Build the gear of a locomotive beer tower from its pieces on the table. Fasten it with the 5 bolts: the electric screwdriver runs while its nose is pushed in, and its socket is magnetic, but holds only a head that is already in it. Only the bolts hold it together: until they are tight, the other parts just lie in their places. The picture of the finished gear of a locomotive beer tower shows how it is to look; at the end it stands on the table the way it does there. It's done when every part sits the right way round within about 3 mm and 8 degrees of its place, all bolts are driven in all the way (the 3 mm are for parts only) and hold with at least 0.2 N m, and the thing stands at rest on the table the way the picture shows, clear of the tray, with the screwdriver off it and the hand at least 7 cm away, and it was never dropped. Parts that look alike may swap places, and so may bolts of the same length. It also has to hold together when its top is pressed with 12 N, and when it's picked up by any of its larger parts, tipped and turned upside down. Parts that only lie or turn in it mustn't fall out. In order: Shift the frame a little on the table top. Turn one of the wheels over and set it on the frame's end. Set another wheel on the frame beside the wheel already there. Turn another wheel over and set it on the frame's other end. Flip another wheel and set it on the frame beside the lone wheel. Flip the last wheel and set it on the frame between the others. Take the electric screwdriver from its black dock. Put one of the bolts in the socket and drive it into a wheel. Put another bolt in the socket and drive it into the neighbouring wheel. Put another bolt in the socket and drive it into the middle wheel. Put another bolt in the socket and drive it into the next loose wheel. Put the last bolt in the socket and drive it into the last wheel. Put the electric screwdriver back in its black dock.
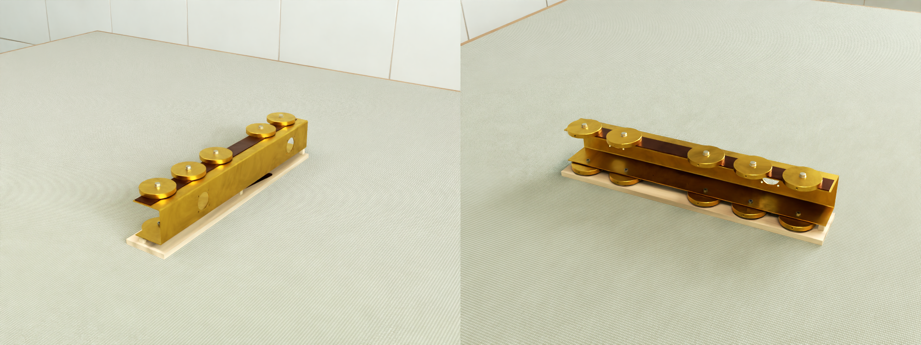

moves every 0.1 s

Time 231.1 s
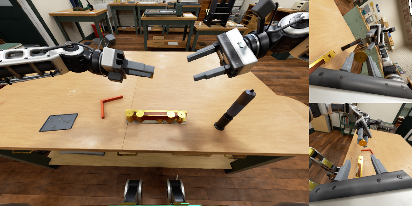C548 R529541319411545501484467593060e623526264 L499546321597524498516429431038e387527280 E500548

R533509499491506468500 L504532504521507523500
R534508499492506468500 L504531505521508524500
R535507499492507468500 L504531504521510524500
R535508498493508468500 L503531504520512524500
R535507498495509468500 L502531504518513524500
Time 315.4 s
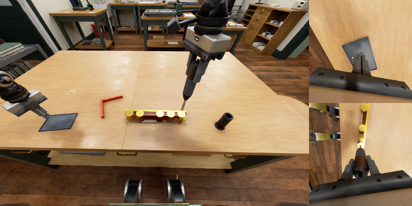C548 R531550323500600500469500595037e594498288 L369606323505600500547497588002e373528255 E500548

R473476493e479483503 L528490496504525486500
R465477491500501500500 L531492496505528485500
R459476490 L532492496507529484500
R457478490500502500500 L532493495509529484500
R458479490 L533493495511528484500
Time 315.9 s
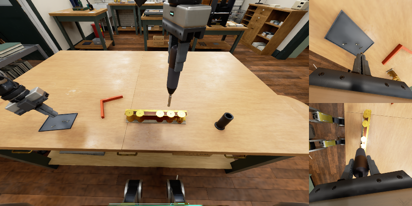C548 R512538319500600500472500596037e579490291 L385601321533594501580471553002e372529251 E500548

R461482490500502500500 L534493496512527485500
R464486491e468488499 L534492496514527485500
R471491493 L533492496516526484500
R479495494501501501500 L533492496517525484500
R488500497 L533492497519524485500
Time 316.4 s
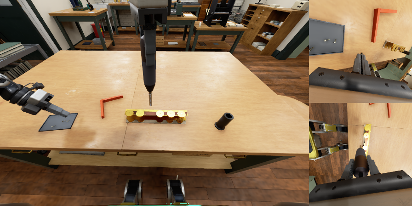C548 R495532314500600500474500597037e564485291 L403597319559580502581441500002e372531248 E500548

R495501499 L533492497520523485500
L532491497521521485500
L531490496522520485500
L531490495524519485500
L531490495525518485500
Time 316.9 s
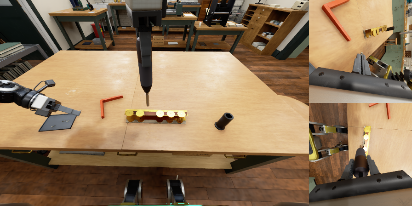C548 R494533314499600501474499597037e563485291 L420593317580560503552433447002e372533248 E500548

L531491495526516485500
L531492495527515485500
L531492496528513485500
L531492495528511485500
L530491495529509485500e502504508
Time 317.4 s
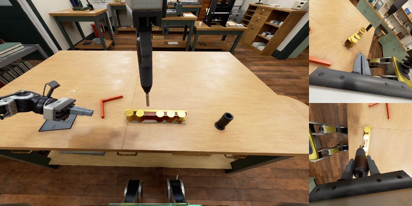C548 R494533314499600501474499597037e563485291 L437588314594533503517460410002e372536250 E500548

L530492495528508486500
L532492496525506488500
L534494497520504490500
L537495498514503493500
L541496500508501497500
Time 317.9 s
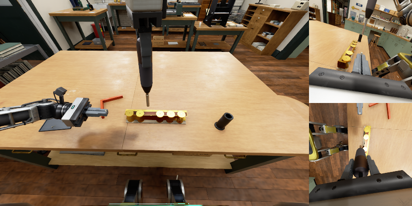C548 R494533314500600501474499597037e563485291 L455585312599511503503497400002e374540256 E500548

R500499500 L546498501503500499500
L548500501e510507523
L549501501
L549500501
L544500501
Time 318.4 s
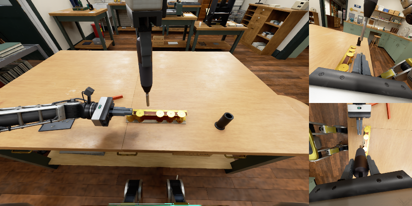C548 R494533314499600501474499597037e563485291 L481584313599510503503500400002e380544267 E500548

L537500501
L526500502
L516500501e508502511
L507500501
hold
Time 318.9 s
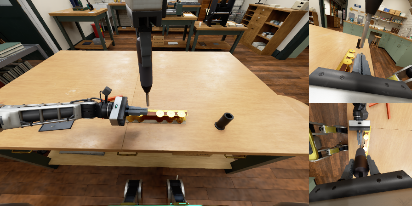C548 R494533314499600501474499597037e563485291 L493584313599510503503500400002e385547275 E500548

hold
hold
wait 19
R500499499
R499500499
R498502498
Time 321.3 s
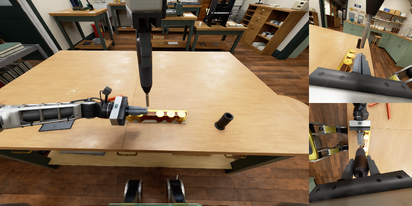C548 R494533314499600501474499597037e563485291 L493584313599510503503500400002e385547275 E500548

R497504497
R497505497
R498505498 L500499499
R499504499
L500499500
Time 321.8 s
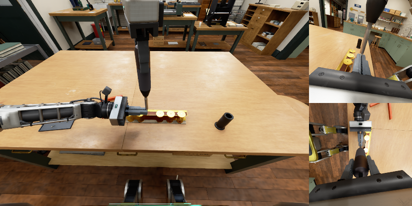C548 R493536313500600501474499597037e562486292 L493584313599510503503500400002e385547275 E500548

R500502500
R500508500
R500511500
R500508501
R500505500
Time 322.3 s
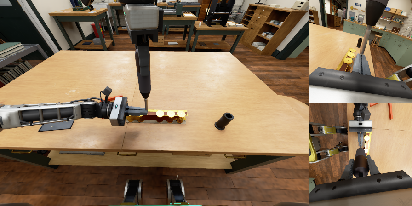C548 R493538313499600500474499597037e562487293 L493585313599512503503500400002e385547275 E500548

hold
R500502500
R500498500
R500496499
R500497499
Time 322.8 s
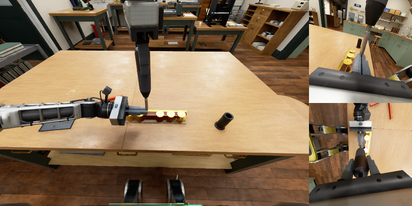C548 R493537313500600501474499597037e562487293 L493584313599511503503500400002e385547275 E500548

R499498500500500500500
hold
hold
hold
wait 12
L500501500500500500514
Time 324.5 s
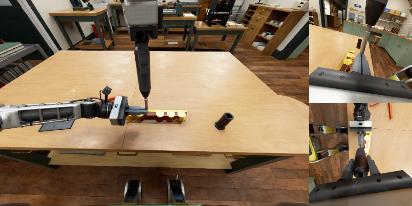C548 R492537313500600500474500597037e562486293 L493584313599510503503500400002e385547275 E500548

hold
hold
hold
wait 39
R500497500
R501495500
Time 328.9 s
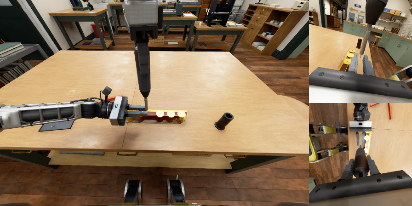C548 R492537313500600500474500597037e562486292 L493584313599510503503500400016e385547275 E500548

R501491500 L497500500
R502488500 L492500500
R506489502 L483500500
R514495506 L472500500499500500500
R523504510 L465500500496500501500
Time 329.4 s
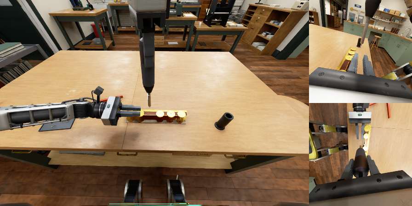C548 R497533315499600501474499597037e564486292 L484584313599511503503499400016e382545271 E500548

R530514512 L462501499491499503500
R535520513e530510500 L463502499484497506504
R538523514 L465503501477496508500
R536524513 L469505501472494509497
R531524512 L471507501469492510500e494482491
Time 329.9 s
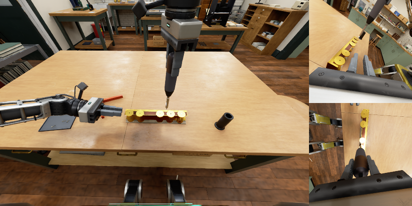C548 R515546322499600501474499597037e580492292 L465586314597525504513462408017e376537261 E500548

R523522509e517511499 L472507501468491511500
R515519505 L471506502469490511500
R507514502 L471506501469488511500e495494487
R503509501 L471507501469486511500
R501504501 L472506501470485511505
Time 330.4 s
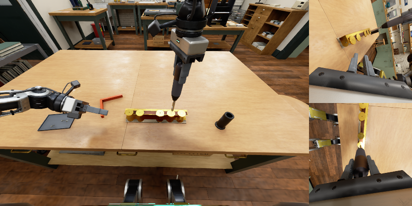C548 R521553324500600500474500597037e586496292 L450588314588546504541425448017e373530255 E500548

L472505501471484511500e497498488
Re500497501 L471506500472483511500
L471506501472481511500e498499491
Re499496501 L472505502473480511500
L471506501474479512500e498505491
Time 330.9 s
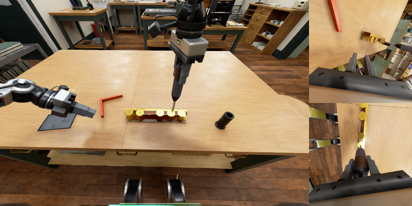C548 R521554324500600500474500597037e586498292 L435592315576565503565424507022e372528250 E500548

Re499496501 L471503501476478512500
L471506499476477511503e498504492
R499497500e500495501 L471503501478476511500
L470507500478474512497e499503495
Re500496500 L471505501480474512497
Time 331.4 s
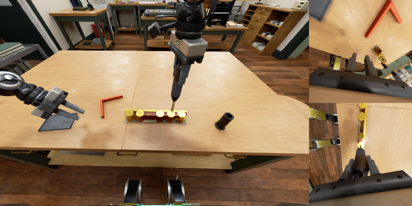C548 R521554324500600500474500597037e586496292 L419594315558581502563454563020e371527247 E500548

L471507500481473511500e499504496
L471504501483472511500
L470506499484471512500
L470504500485471512500
L470504500486470512500
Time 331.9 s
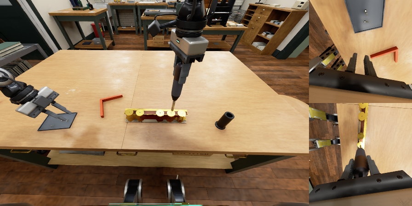C548 R521553324500600500474500597037e586496292 L402596315538592501525488596022e371528245 E500548

L470504501488469512504
L470504502490469512500
L470504501491469512497
L470504501492468512500
L470504500494468512500
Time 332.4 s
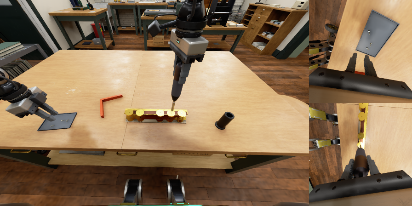C548 R521553324500600500474500597037e586497292 L386598316516599501468504595023e371528246 E500548

L471505500495469511500
L474508500496472510500
L479513500498477509500
L486518500499484506504
L492522501500492503500
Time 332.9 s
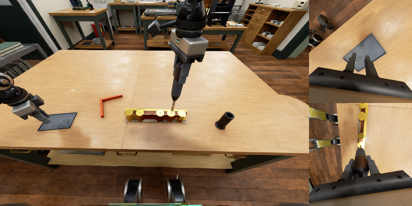C548 R521553324500600500474500597037e586497292 L375605316501600499432501574027e371528247 E500548

L496521501500497502497
L498516501
L500509500
hold
hold
hold
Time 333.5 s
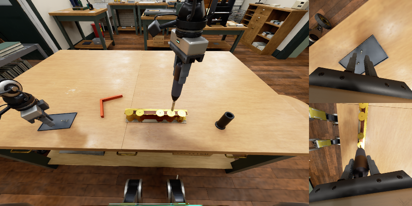C548 R521553324500600500474500597037e586497292 L375611316499600499431500573024e372528250 E500548

L500500501
hold
L500500500
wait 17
R499500499
R498501499
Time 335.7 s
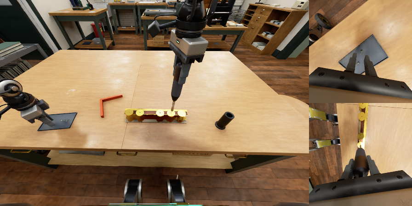C548 R521553324500600500474499597037e586497292 L375611317499600499431500573024e372528250 E500548

R497502499
R498502499
R499502499
R500501499
R500500500
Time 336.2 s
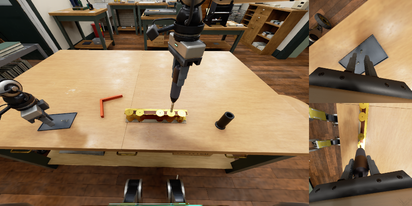C548 R520555324500600500474500597037e585497292 L375611317499600499431500573024e372528250 E500548

R500500500
hold
hold
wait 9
R500499500
R500501500
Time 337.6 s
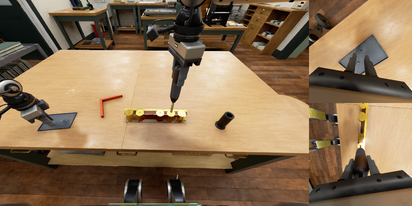C548 R520555324500600500474500597037e585497292 L375611317499600499431500573024e372528250 E500548

R500502501
hold
R500500500
R500501499
R498500498
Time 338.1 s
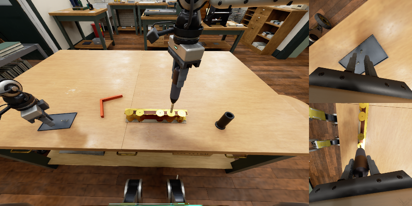C548 R520557324500600500474500597037e585498293 L375611317499600499431500573024e372528250 E500548

R496499498
R497499498
R501499499
R503499500
R504499501
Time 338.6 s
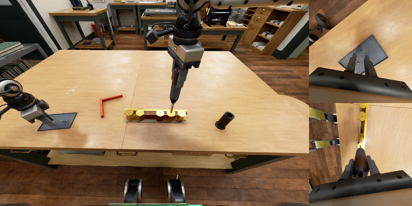C548 R520557324500600501474499597037e585498293 L375611317499600499431500573024e372528250 E500548

R502499501
R499499501
R496499501
R495499501
R497499500
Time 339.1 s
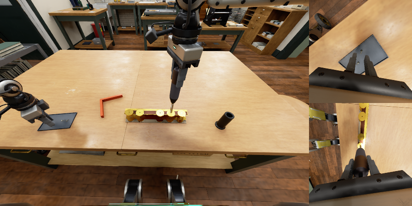C548 R519557324501600500474500597037e584498293 L375611317499600499431500573024e372528250 E500548

R501499499
R502499499
hold
hold
hold
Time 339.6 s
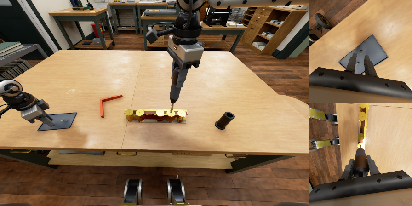C548 R520557324500600500474500597037e585498293 L375611317499600499431500573024e372528250 E500548

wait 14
R500499500
R500500500
R500501500
R500503500
R500504500
R500504500
R500505500
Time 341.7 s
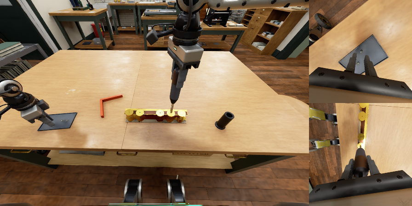C548 R520557324500600500474500597037e585498293 L375611317499600500431500573024e372528251 E500548

R500506500
R500506500
R500506500
R500507500
hold
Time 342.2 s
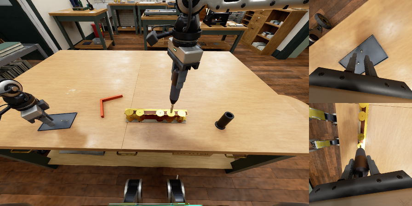C548 R520558324500600501474499597037e585499293 L375611317499600500431500573024e372528251 E500548

hold
hold
hold
hold
hold
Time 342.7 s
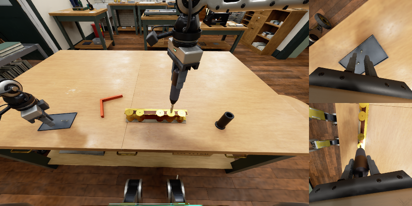C548 R520558324500600501474499597037e585499294 L375611317499600500431500573024e372528251 E500548

hold
hold
hold
hold
hold
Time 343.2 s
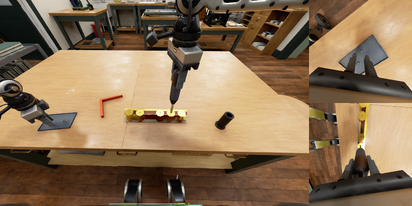C548 R520558324500600501474499597037e585499294 L375611317499600500431500573024e372528251 E500548

hold
hold
hold
hold
hold
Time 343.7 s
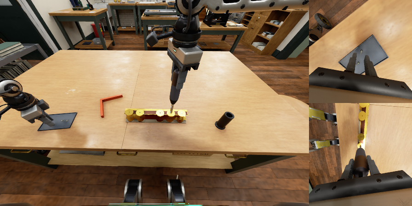C548 R520558324500600501474499597037e585499294 L375611317499600500431500573024e372528251 E500548

hold
hold
hold
hold
hold
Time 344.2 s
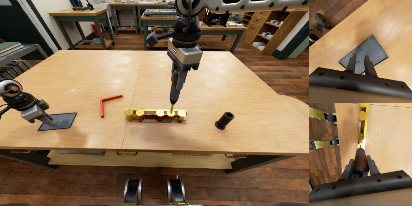C548 R520558324500600501474499597037e585499294 L375611317499600500431500573024e372528251 E500548

hold
hold
hold
hold
hold
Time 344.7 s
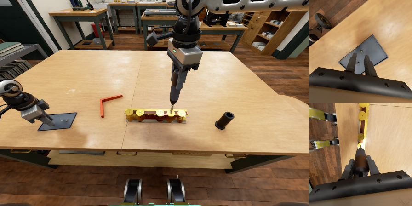C548 R520559324500600501474499597037e585499294 L375611317499600500431500573024e372528251 E500548

hold
hold
hold
hold
hold
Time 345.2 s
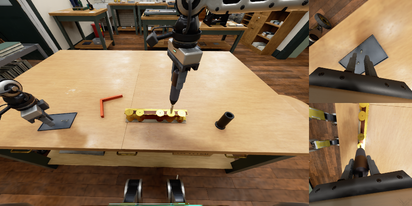C548 R520559324500600501474499597037e585499294 L375611317499600500431500573024e372528251 E500548

hold
L500500500500500500496
L500502501500501500500
L500504501500502500490
L500507501500503500500
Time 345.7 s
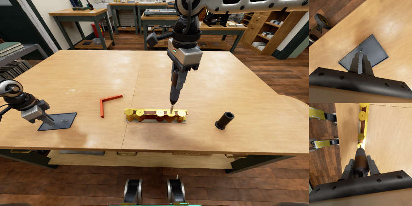C548 R520559324500600501474499597037e585499294 L375612317499600500432500574012e372528251 E500548

L500509500500503500500
L501510500500503500500e500506502
Re500500500 L501508500
L500506500e500505500
L500503501500500500503
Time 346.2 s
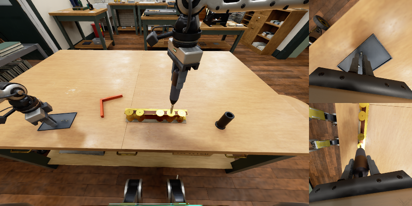C548 R520558324500600501474499597037e585498293 L375615317499600500435500576012e373529252 E500548

hold
L500500500500500500495
L500501500500500500492
hold
hold
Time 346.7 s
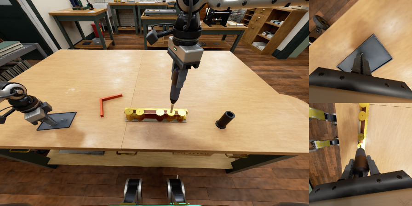C548 R520557324500600501474499597037e585498293 L375615317499600500435500576004e372529252 E500548

L500500500500500500495
hold
hold
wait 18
R499503500
R499501500
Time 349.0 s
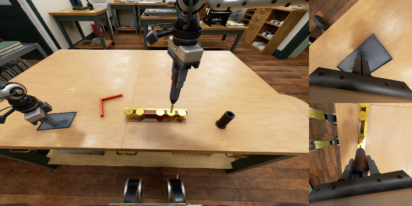C548 R520557324500600501474499597037e585498293 L375615317499600500435500576002e372529252 E500548

R500500500
R500498500
R500498500500498500500
R500498500500496500500
R500497500500496500500
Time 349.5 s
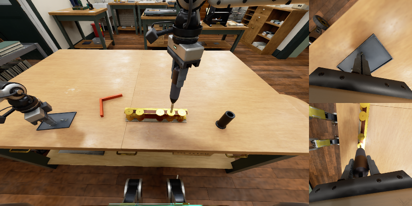C548 R520556324500600500471500596037e585498293 L375615317499600500435500576002e373529252 E500548

R500496500
R500495500500499500500
hold
R500497500
L500501500
hold
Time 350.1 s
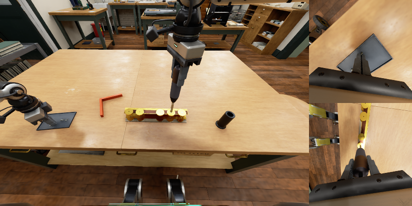C548 R520555324500600500469500595037e585498293 L375615317499600500435500576002e372529252 E500548

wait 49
L500499500
R500497500 L500496499
R500495499 L500490499
R500490499 L500483499500501499500
R499484499 L502477500500503498500e498503490
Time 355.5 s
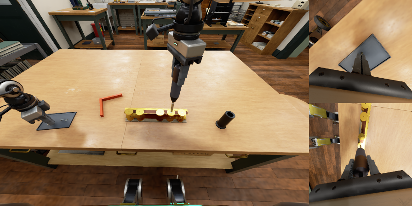C548 R520554324500600500469500595037e585497292 L375611317500600500436500577002e372529250 E500548

R497478499e497491496 L506476500500508497500
R492474496 L511479500501515495500e498502492
R484471494500501500500 L516485499502522492500
R477472491500502500500 L519492497503527489500
R469471489e475481499 L521493499505530488500
